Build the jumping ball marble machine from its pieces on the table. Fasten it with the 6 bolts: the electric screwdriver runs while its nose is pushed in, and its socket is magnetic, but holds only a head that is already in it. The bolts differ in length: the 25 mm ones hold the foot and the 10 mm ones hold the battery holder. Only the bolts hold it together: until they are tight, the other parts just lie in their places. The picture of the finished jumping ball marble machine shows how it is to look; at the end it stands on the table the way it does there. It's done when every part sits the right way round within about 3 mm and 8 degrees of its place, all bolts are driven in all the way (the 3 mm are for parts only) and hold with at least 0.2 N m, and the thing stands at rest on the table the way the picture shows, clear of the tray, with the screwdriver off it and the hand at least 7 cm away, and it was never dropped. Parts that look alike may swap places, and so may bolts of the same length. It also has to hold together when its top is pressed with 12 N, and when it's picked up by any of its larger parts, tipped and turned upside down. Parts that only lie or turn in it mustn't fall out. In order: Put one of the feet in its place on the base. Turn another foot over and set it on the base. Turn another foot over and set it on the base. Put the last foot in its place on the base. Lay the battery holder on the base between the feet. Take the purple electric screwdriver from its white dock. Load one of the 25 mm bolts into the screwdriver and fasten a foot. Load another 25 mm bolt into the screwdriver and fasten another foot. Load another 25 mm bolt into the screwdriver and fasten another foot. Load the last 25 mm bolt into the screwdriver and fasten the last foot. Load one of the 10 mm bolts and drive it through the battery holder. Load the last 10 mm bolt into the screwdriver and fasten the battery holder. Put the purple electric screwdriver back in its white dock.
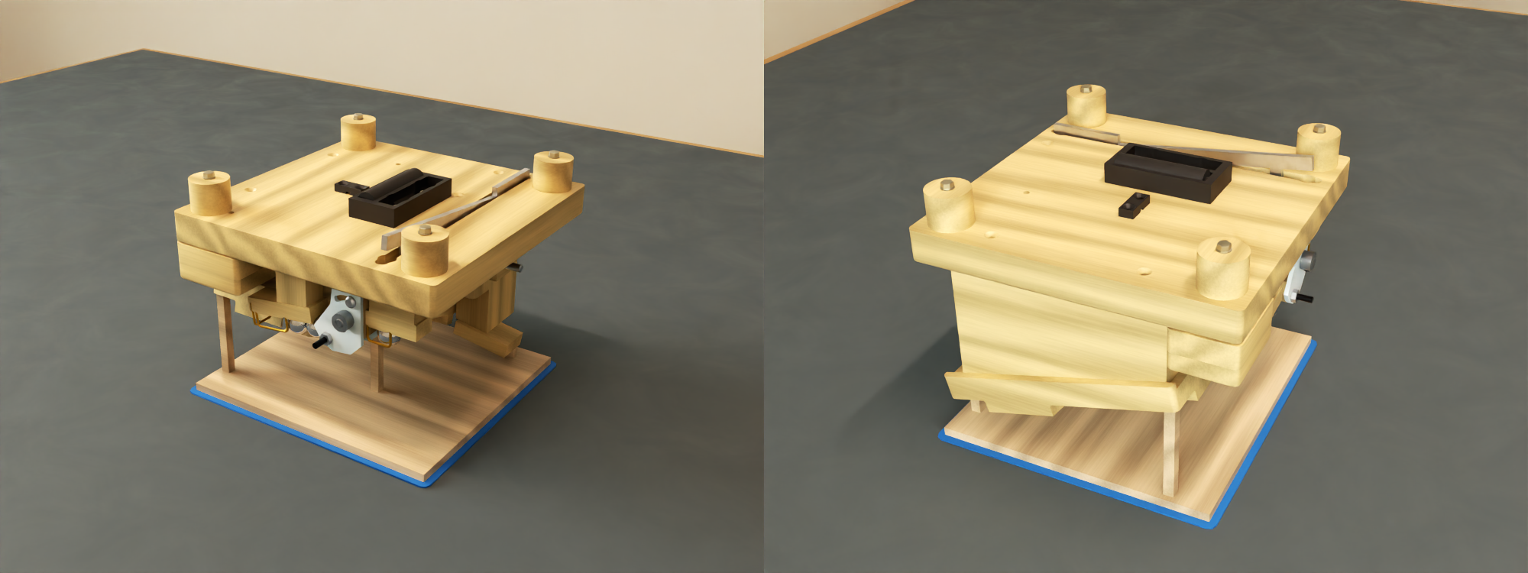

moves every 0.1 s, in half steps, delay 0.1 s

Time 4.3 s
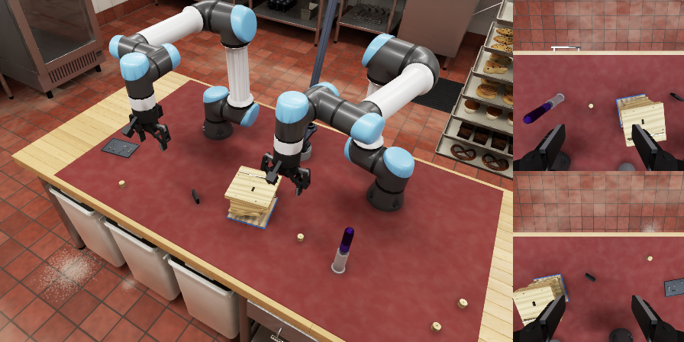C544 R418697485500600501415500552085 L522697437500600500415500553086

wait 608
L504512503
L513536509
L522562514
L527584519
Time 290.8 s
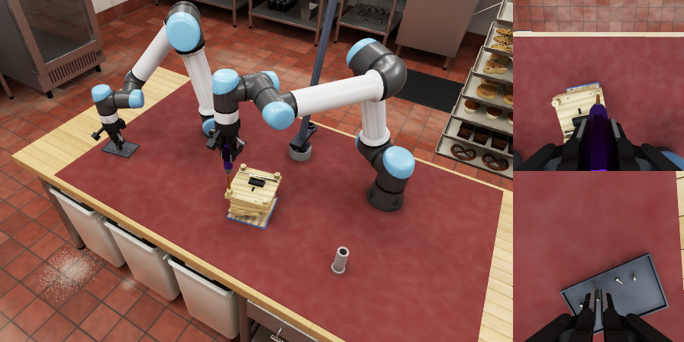C544 R348776574500600500429500570006 L479708484499600500415499553030

hold
hold
hold
hold
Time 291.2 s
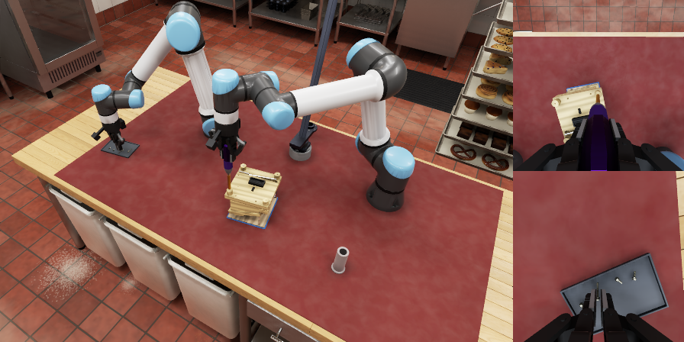C544 R348776574500600500429500570006 L479708484499600500415499553030

hold
hold
hold
hold
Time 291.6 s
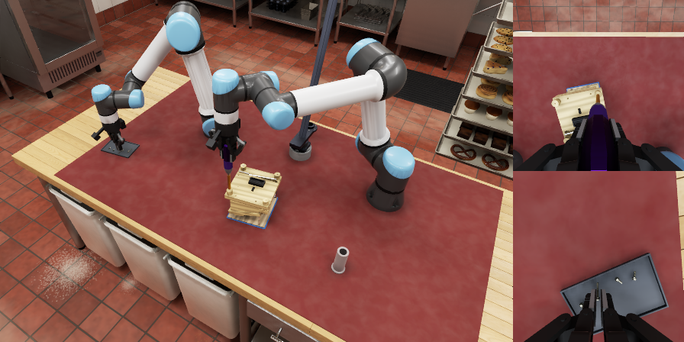C544 R348776574500600500429500570006 L479708484499600500415499553030

hold
hold
hold
hold
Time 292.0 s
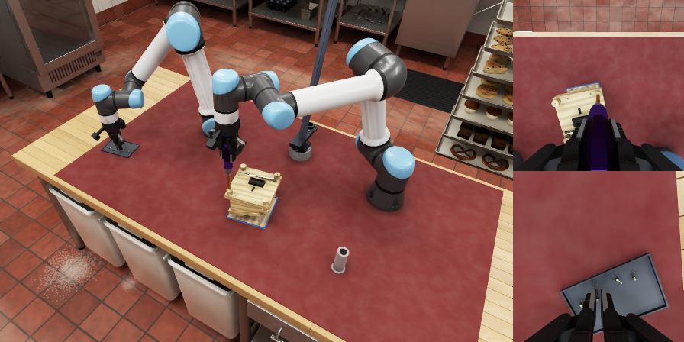C544 R348776574500600500429500570006 L479708484499600500415499553030

hold
hold
hold
hold
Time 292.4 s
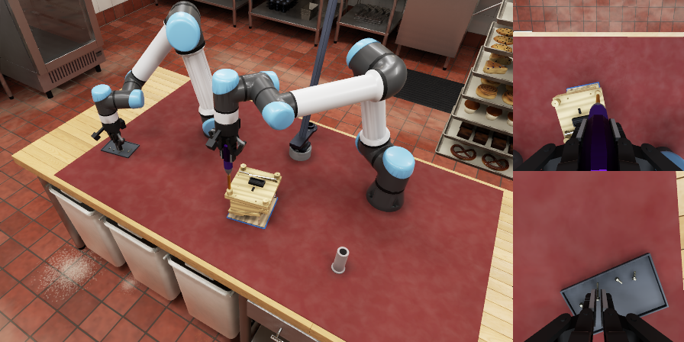C544 R348776574500600500429500570006 L479708484499600500415499553030

hold
hold
hold
hold
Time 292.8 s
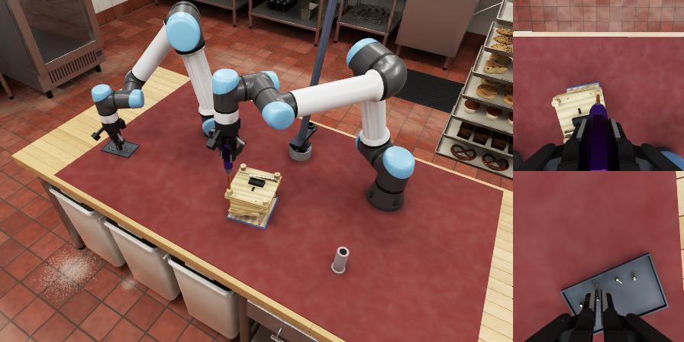C544 R348776574500600500429500570006 L479708484499600500415499553030

hold
hold
hold
hold
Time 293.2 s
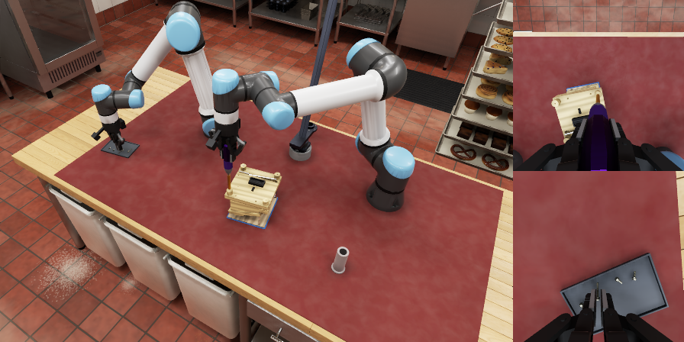C544 R348776574500600500429500570006 L479708484499600500415499553030

hold
hold
hold
hold
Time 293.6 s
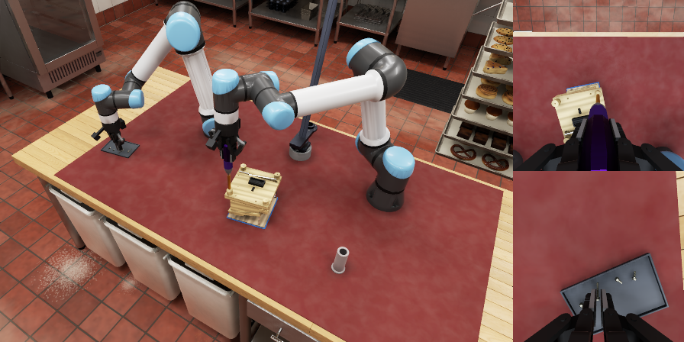C544 R348776574500600500429500570006 L479708484499600500415499553030

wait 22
L500500500
L500506500
L500512500
L500516500
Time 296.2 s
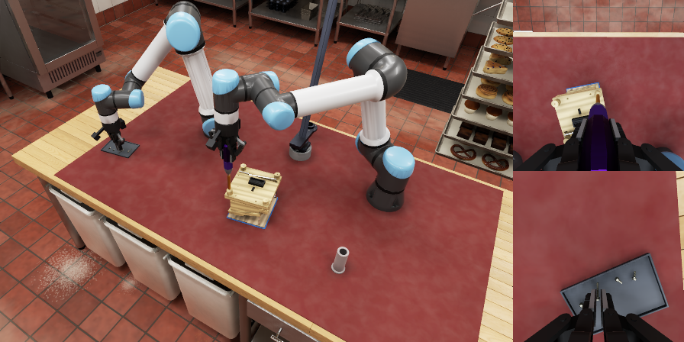C544 R348776574500600500429500570006 L479708484499600500415499553030

hold
hold
hold
hold
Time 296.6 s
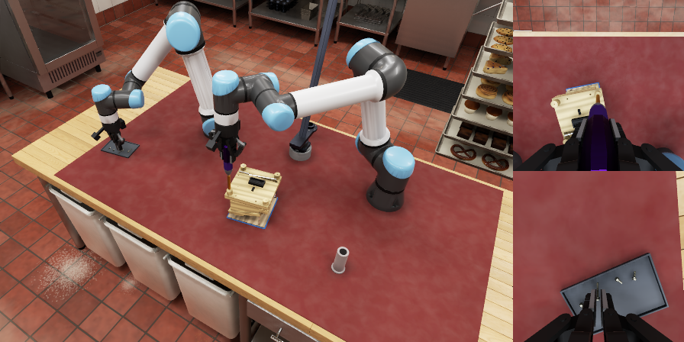C544 R348776574500600500429500570006 L479709484499600500415499553030

hold
hold
hold
L500510500
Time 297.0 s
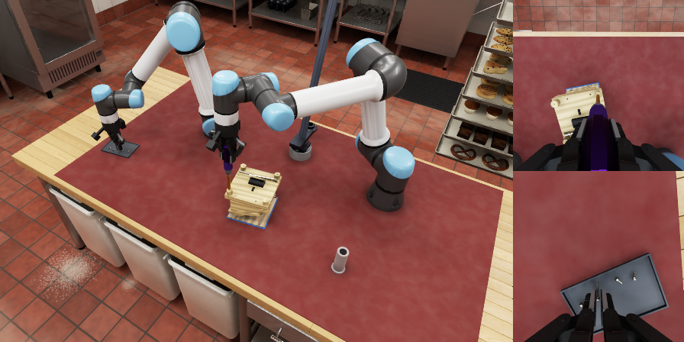C544 R348776574500600500429500570006 L479709484499600500415499553030

hold
hold
hold
hold
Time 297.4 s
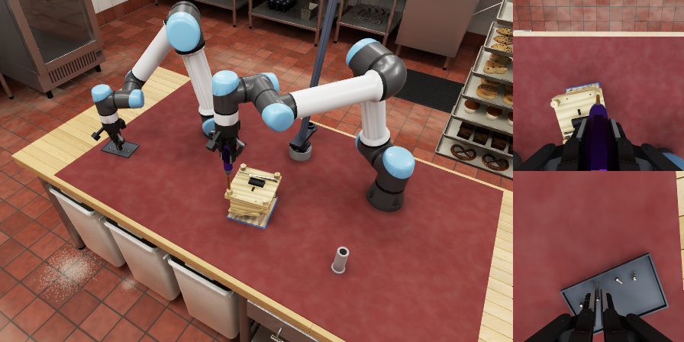C544 R348776574500600500429500570006 L479709484499600500415499553030

hold
hold
L502510500
hold
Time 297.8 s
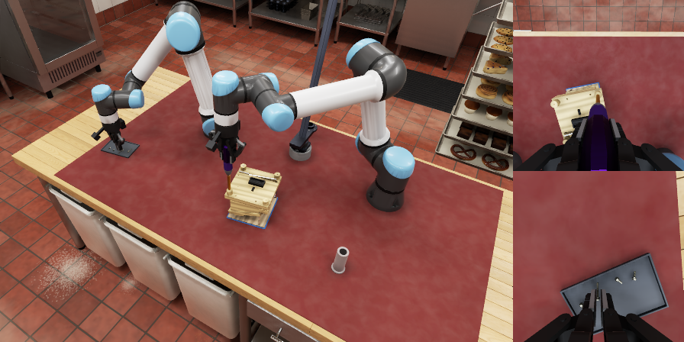C544 R348776574500600500429500570006 L479709484499600500415499553030

hold
L500508500
hold
hold
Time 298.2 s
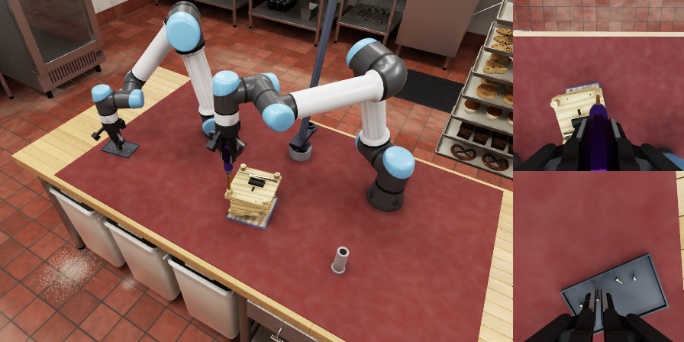C544 R348776574500600500429500570006 L479710484499600500415499553030

hold
R500502500 L500510500
R500506498
R502510498
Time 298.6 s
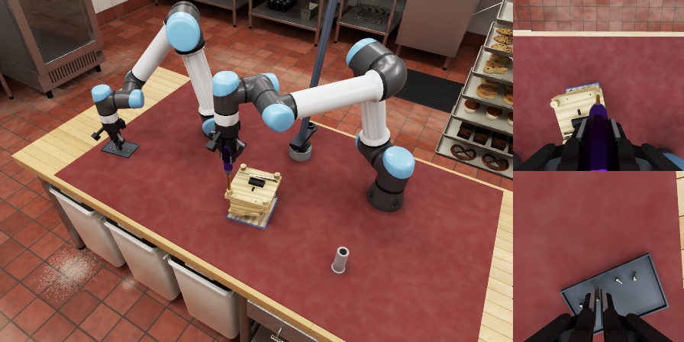C544 R348777574500600500429500570006 L479710484499600500415499553030

hold
R500504500
hold
hold
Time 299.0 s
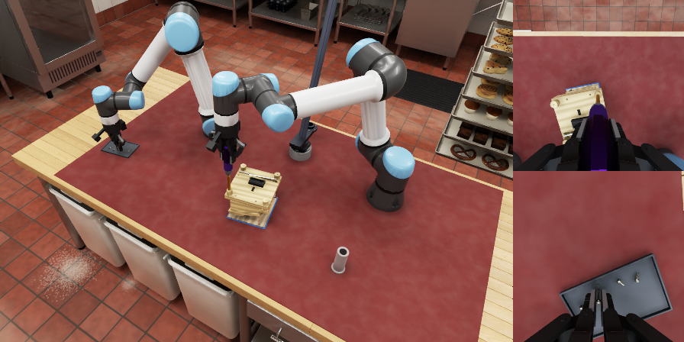C544 R349778574501600500429500570006 L479710484499600500415499553030

hold
L500510500
hold
hold
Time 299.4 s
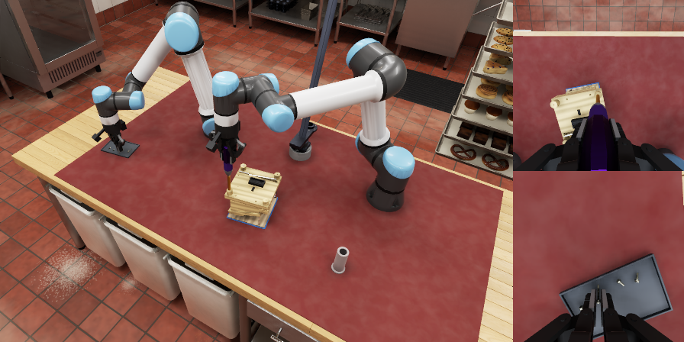C544 R349778574500600500429500570006 L479710484499600500415499553030

R500502500
R500506500
R500506500
R500506500
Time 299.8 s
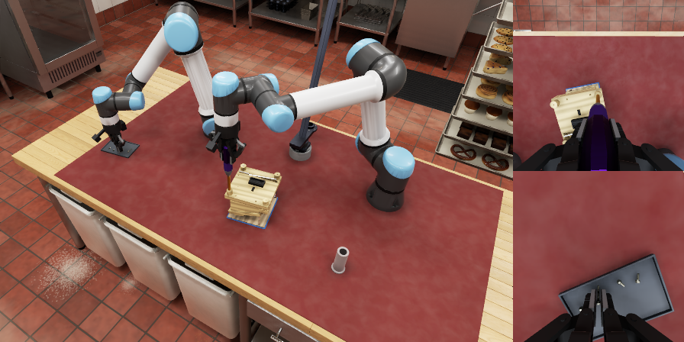C544 R349779574501600500429500570006 L479710484499600500415499553030

R500504500
R500506500
R500504500
R500506500 L500510500
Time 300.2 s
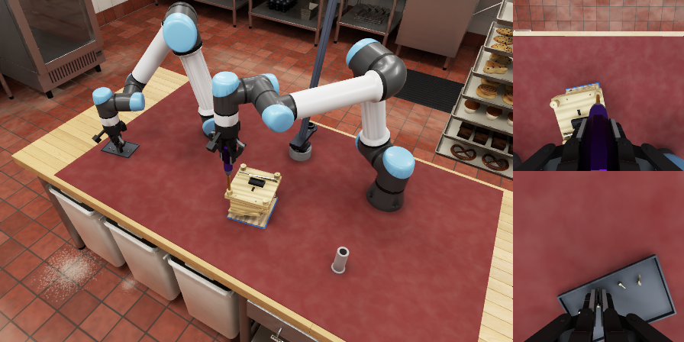C544 R349780574501600500429500570006 L479710484499600500415499553030

hold
R500500500
hold
hold
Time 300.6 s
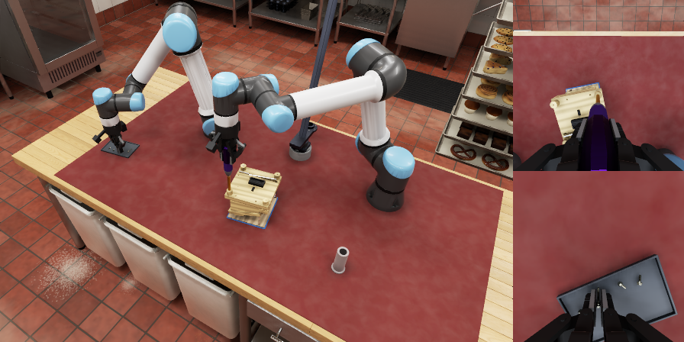C544 R349780574500600500429500570006 L479710484499600500415499553030

hold
hold
hold
hold
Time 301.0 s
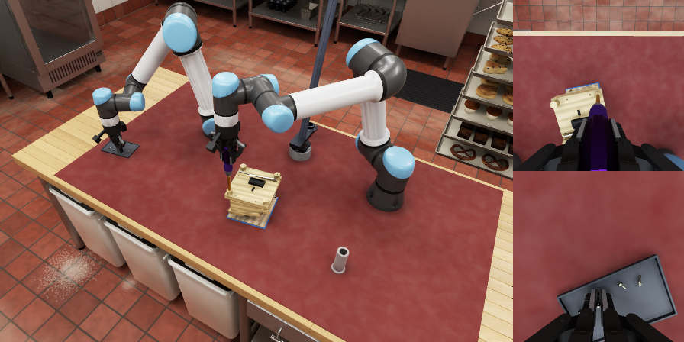C544 R349780574500600500429500570006 L479711484499600500415499553030

hold
L500508500
hold
hold
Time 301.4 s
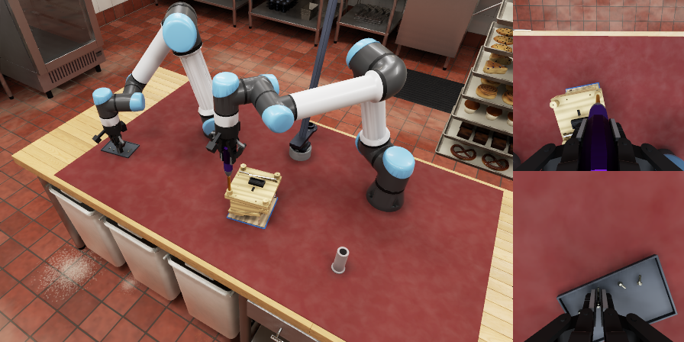C544 R349780574500600500429500570006 L479711484499600500415499553030

hold
hold
hold
L500510500
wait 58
R500500500500500500494
hold
hold
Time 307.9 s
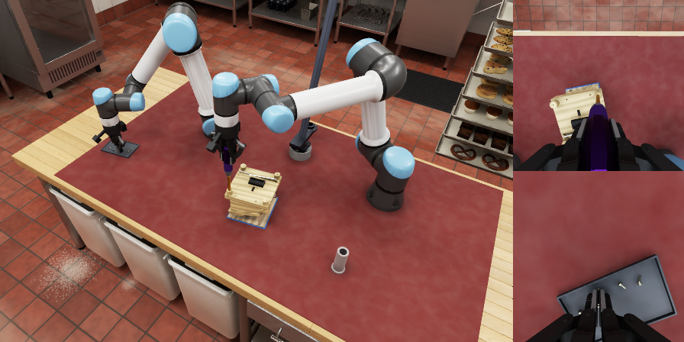C544 R349780574500600500429500570002 L479711484499600500415499553030

hold
L500500500
L500478502
R500492500 L497466507503500505500
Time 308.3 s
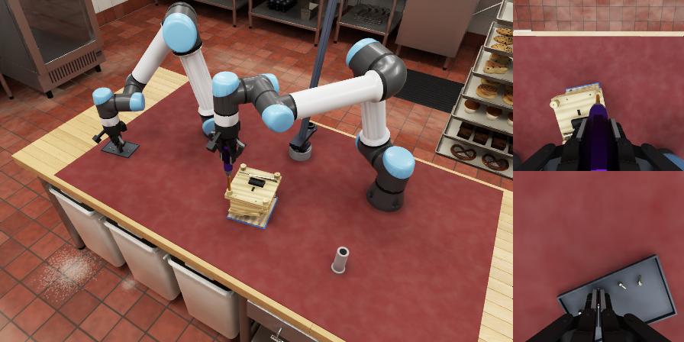C544 R349780574500600500429500570002 L479709484499600500415499553030

R502468498500502500500 L490468519506500511500
R516450491498506498500 L483482523510500514500
R541446477496516491500 L483496527511500516500
R566458464495528485500 L483502527513500519500
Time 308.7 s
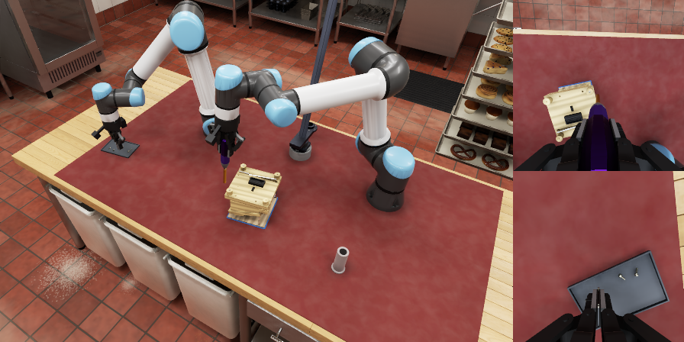C544 R353771572503600499433503574002 L476705489490599506416488552030

R580472452493536482500 L485508526512500521500
R589486448492540478500 L487516524512500521500
R594492447491544474500 L490520522512500521500
R596496447493546472500 L492520521512500521500
